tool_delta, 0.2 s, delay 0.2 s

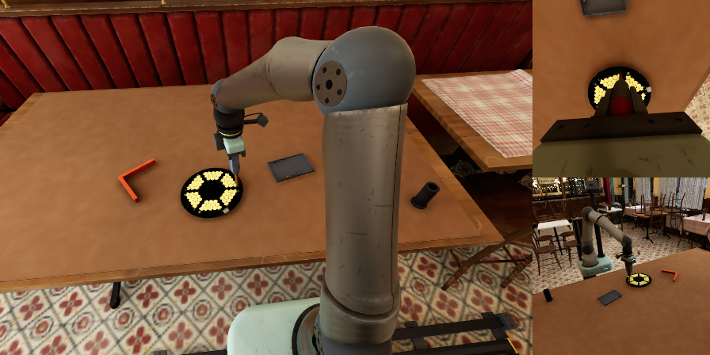R -99 526 494, -4 100 -1, 35 0 -94, 30. Base. Camera 652, 0 77 64, 100 0 0

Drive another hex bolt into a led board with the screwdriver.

R501499504500500500470 B500500500
